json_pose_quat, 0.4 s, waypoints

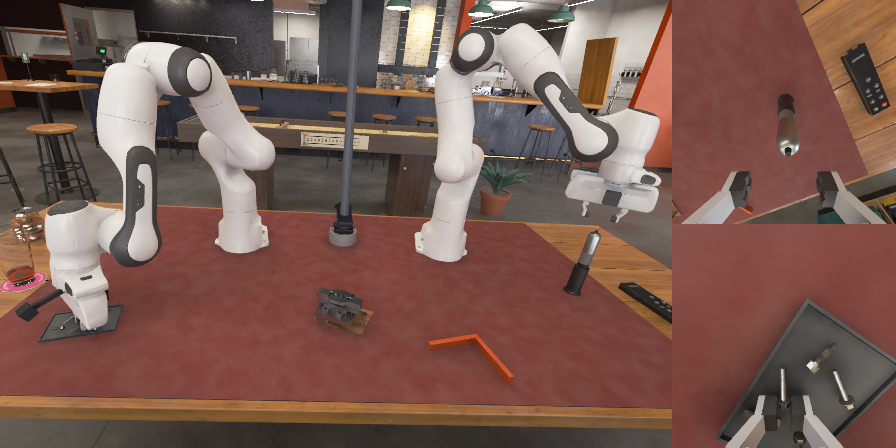R 505 -631 18, 9 -7 -99, -65 -76 0, 11. L 273 708 257, -1 0 -100, 50 87 0, 55. Camera 1167 -93 597, -91 5 -41, 3 100 6
{"right": {"position": [0.505, -0.631, 0.018], "rotation": [0.020, 0.937, -0.344, 0.054], "gripper": 0.011}, "left": {"position": [0.273, 0.708, 0.257], "rotation": [0.004, -0.260, -0.966, 0.000], "gripper": 0.055}}

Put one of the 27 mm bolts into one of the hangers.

{"right": {"position": [0.506, -0.620, 0.045], "gripper": 0.007}}
